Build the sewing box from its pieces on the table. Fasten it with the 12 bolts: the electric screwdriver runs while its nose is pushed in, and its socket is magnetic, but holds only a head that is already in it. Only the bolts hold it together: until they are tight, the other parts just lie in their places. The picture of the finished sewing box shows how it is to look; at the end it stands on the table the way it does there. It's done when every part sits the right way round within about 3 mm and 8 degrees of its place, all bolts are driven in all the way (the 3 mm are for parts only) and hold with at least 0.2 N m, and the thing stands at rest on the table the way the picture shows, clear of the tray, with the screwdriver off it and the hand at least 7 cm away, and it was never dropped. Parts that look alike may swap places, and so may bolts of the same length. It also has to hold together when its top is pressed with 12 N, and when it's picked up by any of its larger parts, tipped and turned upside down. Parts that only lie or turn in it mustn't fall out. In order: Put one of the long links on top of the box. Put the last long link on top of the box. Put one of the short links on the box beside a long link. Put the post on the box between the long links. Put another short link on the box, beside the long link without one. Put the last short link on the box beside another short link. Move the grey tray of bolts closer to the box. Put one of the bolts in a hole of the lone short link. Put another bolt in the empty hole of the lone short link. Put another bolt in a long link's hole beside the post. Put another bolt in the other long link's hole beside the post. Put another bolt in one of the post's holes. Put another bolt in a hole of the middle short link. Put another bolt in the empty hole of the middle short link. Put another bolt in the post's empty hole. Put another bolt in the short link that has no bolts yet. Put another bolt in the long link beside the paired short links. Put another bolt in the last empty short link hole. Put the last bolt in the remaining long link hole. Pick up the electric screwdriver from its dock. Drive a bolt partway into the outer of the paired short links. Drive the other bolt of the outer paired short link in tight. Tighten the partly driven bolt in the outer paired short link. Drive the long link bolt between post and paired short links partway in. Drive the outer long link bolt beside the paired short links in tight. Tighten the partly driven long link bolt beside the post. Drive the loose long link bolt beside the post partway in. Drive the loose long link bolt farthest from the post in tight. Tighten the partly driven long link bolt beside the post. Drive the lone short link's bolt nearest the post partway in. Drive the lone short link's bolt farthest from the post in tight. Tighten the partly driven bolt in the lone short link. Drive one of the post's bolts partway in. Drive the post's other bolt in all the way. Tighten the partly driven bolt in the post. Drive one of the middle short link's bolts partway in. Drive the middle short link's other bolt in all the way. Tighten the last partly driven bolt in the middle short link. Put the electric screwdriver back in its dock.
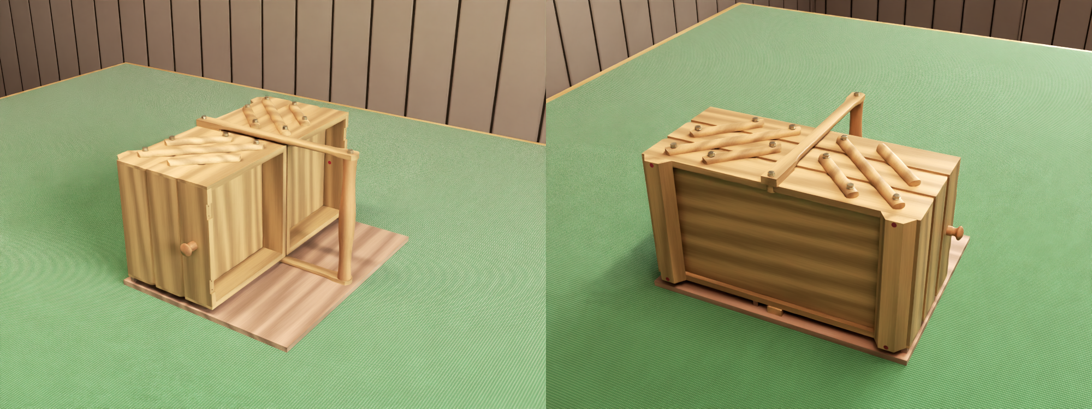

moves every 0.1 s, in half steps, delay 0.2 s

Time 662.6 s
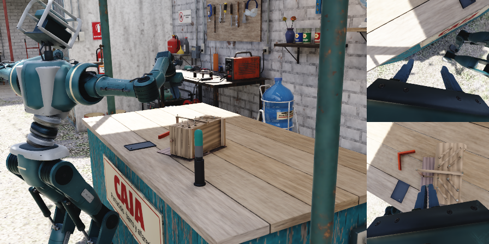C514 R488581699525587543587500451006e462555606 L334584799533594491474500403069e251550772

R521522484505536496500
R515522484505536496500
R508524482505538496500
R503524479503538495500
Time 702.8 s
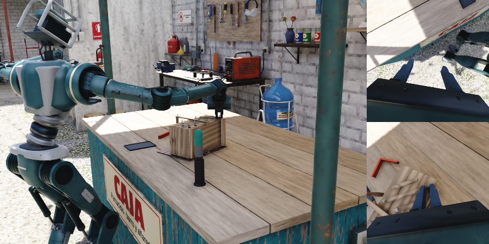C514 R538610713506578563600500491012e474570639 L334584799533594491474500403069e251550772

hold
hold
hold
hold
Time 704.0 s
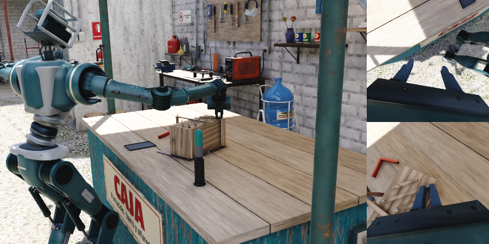C514 R538610713506578563600500491012e474570639 L334584799533594491474500403069e251550772

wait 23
R499496498
R498488494
R496476483497498500503
R491460463490496501500
R487448442483494502505
R481444421476490503500
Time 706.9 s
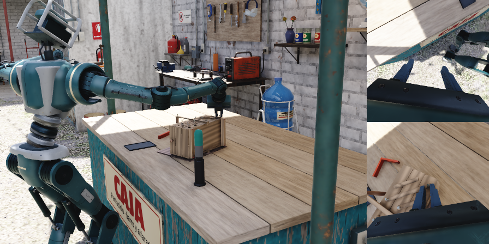C514 R538606710505579562600500492015e474568636 L335584799533594491474500403069e251550772

R476448409470488502504
R474452406467486499500
R474456406467486499506
R473458402467484499500
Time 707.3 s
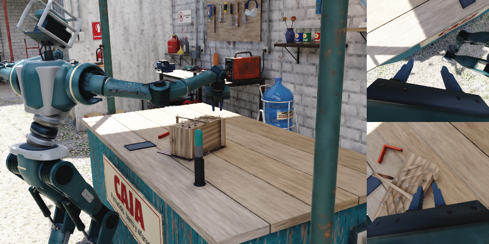C514 R533595694501588547600500498024e473561628 L334584799533594491474500403069e251550772

R474466400467482499505
R473476399469478498500
R471486400472474498505
R474494403476470497500
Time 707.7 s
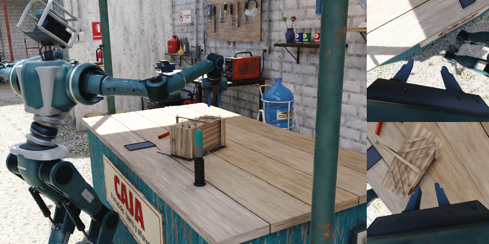C514 R528586673498597525599499511035e470556621 L334584799533594491474500403069e251550772

R476498409478468496504
R479498412479468494500
R479500415482468495504
R482500418486466493500
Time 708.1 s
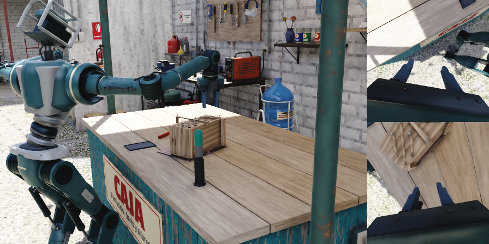C514 R523585653498600508595499532044e465553610 L335584798533594491474500403069e251550772

R481502421488466495504
R482500425489466494500
R484502429490464495504e458480455
R486502435493464495500
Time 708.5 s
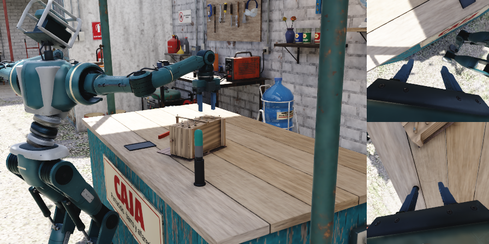C514 R519585636502600498584500554052e456547598 L334584798533594491474500403069e251550772

R489502438496464495503
R487500440496464495500
R486500441496464495503
R486502441496462495500
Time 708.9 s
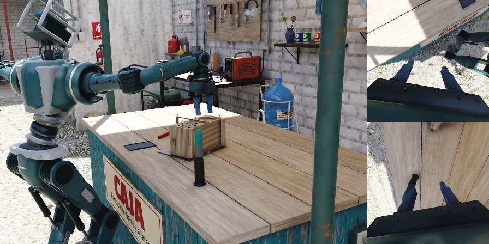C514 R517585622507600495567499574059e447543590 L335584799533594491474500403069e251550771

R487502442497462497504
R485502444497464497500
R487502445499464496503e459502475
R487500445499464496500
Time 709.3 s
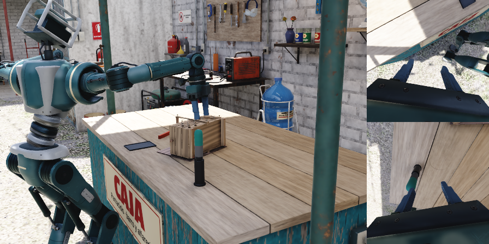C514 R514585610511599495545499589066e438541584 L334584798533594491474500403069e251550771

R488500450499468496500
R491500463497476497500
R494500478499484498500
R498500491
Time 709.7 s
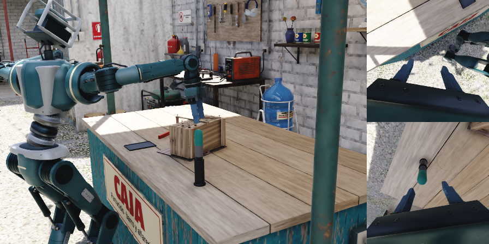C514 R512585600516599498522499598069e431541580 L334584798533594491474500403069e251549771

hold
hold
hold
hold
hold
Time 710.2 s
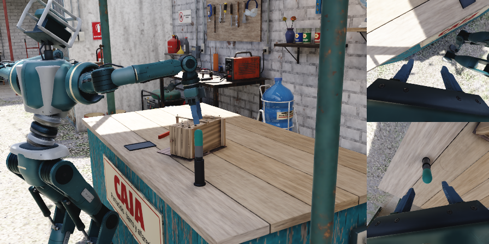C514 R512585598516599498518499598069e430542580 L334584799533594491474500403069e251549771

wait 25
R500500500500500500494
R502508499
R502520499500500500489
R503536500
R503550500500500500496
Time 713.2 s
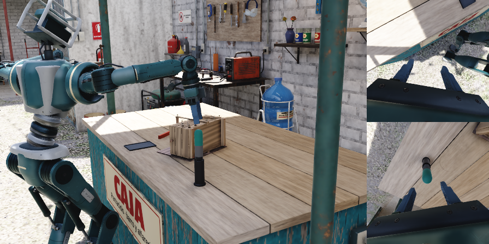C514 R512586598516599498518499598059e430542580 L334584799533594491474500403069e251549771

R502558499e499516498
R500558497
R499558498
R500556500
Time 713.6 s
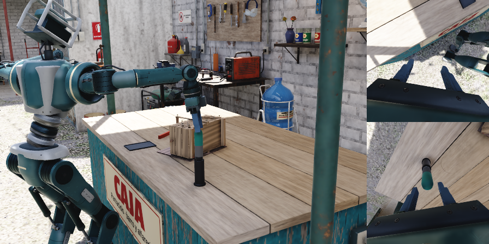C514 R512597598516599498518499598050e430544580 L334584798533594491475500403069e251551772

R500550500
R501536502500500500503
R500520500
R500508500500500500496
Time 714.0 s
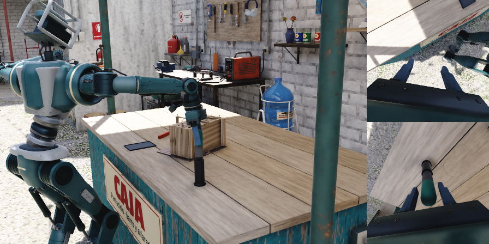C514 R512608597516599498518499598050e431546580 L335584799533594491475500403069e251550772

hold
R500498500500500500460
R500500500500500500460
R500500500500500500461
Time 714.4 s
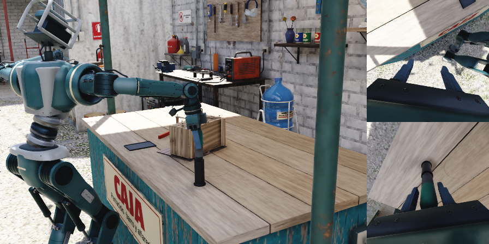C514 R512610598516599498518499598044e431546580 L334584799533594491474500403069e251550772

hold
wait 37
R500494500
R500482500e497504497
R500460500
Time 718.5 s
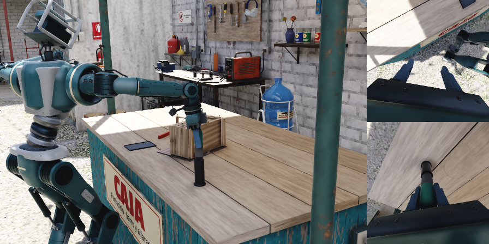C514 R512610598516599498518499598032e431546580 L334584799533594491474500403069e251550772

R500436500
R499422498
R500418500
R500422500
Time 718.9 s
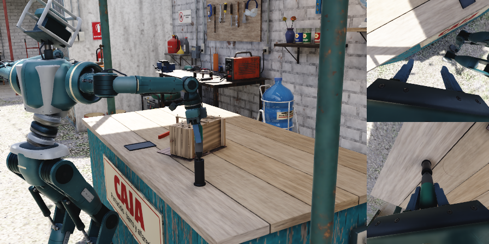C514 R512600597516599498518499598032e430544579 L335584798533594491474500403069e251549771

R500422500e504492505
R500432500
R500450500
R501470502
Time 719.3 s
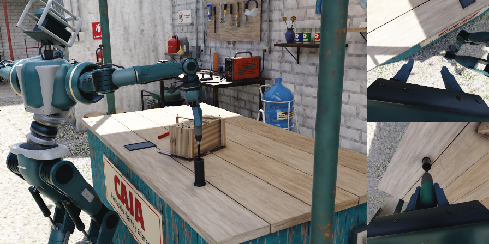C514 R512584597516599498517499598032e431542580 L334584798533594491475500403069e251550771

hold
R500496500
hold
hold
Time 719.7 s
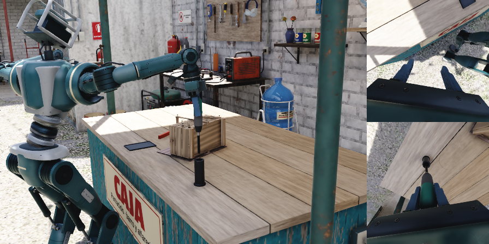C514 R512579597516599498517499598032e431541581 L335584799533594491474500403069e251550772

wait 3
R498496501 L500498500
R498486501 L500488500e500488500
R500470500e499474498 L500472500e500472500
R500456500e499456498 L498458501e500456500
R500446500e499446498 L498448501e499444498
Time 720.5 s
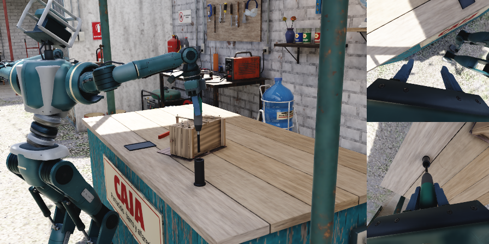C514 R512576597516599498518499598032e431538581 L335581798533594491475500403069e251547772

R498440501e497440500 L500440500e499438498
R500436500e499438498 L500438500e500438500
R500440500e499442498 L500444500e500444500
R500450500e499452496 L500454500e500452500
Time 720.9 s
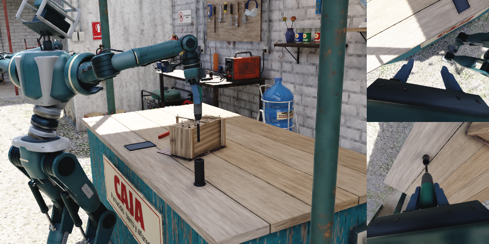C514 R512564597516599498517499598032e431526581 L335569798533594491475500403069e251535771

R498466501e499466496 L500470500
L498486501e498484501
R500496500
hold
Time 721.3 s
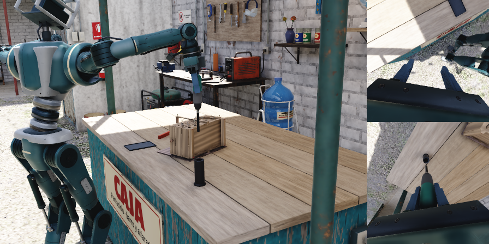C514 R512557597516599498518499598032e431519581 L335562799533594491474500403069e251527771

L500496500
hold
hold
hold
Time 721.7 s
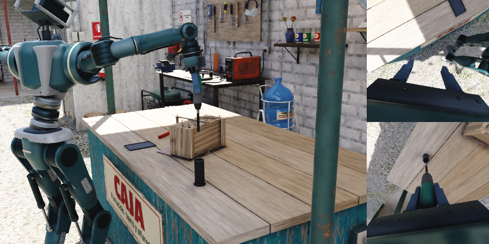C514 R512557597516599498517499598032e431519581 L335562798533594491474500403069e251528771

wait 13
R497498508
R494498521
R489500542
R481504567
R476508588
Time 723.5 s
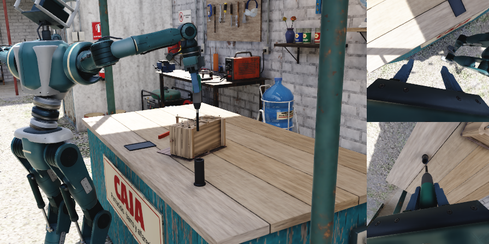C514 R511557602516599498518499598032e431519581 L335562798533594491474500403069e251528771

R472508599
R472508604e525506510
R469510604
R470510606
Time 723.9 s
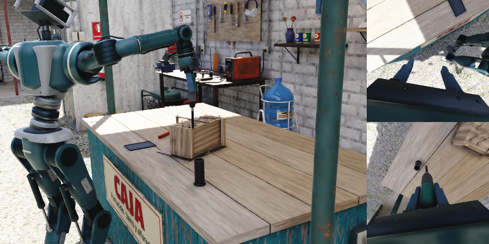C514 R506559621516599497518500598032e435519582 L335562799533594491474500403069e251527771

R470510603
R475508596
R477508586
R481506570
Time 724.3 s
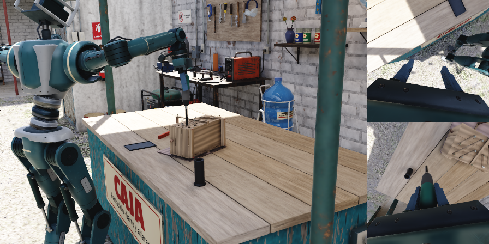C514 R500562643516599497518500598032e444520588 L334562799533594491474500403069e251527771

R488504547
R494500524e516512512
R497498508
hold
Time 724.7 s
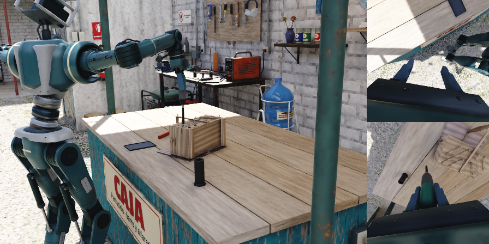C514 R498563653516599497518500598032e450522593 L334562799533594491474500403069e251527771

R500498500
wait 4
B500500506
B500500520
B500500538
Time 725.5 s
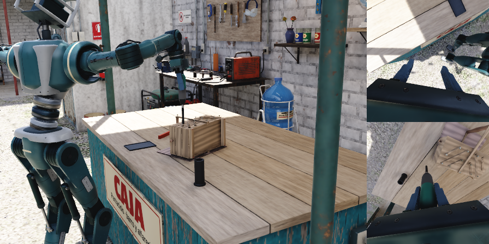C514 R497563654516599498517500598032e451523593 L334562798533594491475500403069e251527771

B501500553
B501500561
B501501561
B500501552
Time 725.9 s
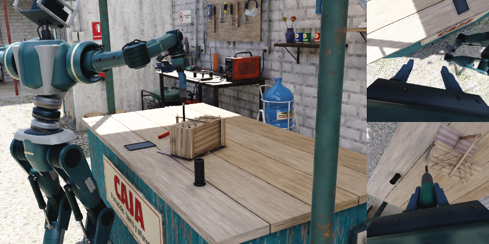C514 R499563672516599500506500600032e461523609 L320562797534594495486500401069e238527757

B500500538
B500500519
hold
hold
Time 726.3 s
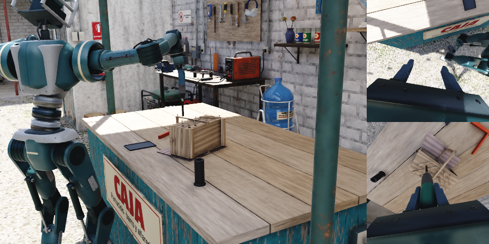C514 R497563693516599502492500600032e467523623 L303562792535594500500500400069e229527744

hold
hold
hold
hold
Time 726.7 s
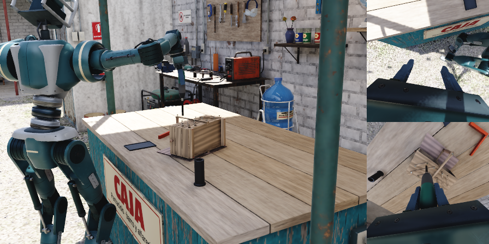C514 R497563693516599502492500600032e467523623 L303562792534594500500500400069e229527745

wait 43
R499504496
R495514491
R494522487
R494528487
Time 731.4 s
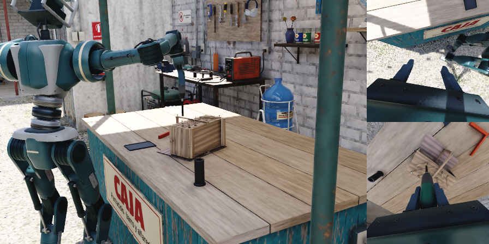C514 R497565693516599502492499600032e466522622 L303562792534594500500500400069e229527745

R498526491
R499520496
R502512499
R500506500
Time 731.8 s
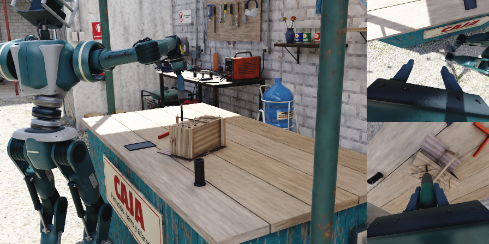C514 R496570691516599502492500600032e464521619 L303562792534594500500500400069e229527745

R500502500
R498500501
hold
hold
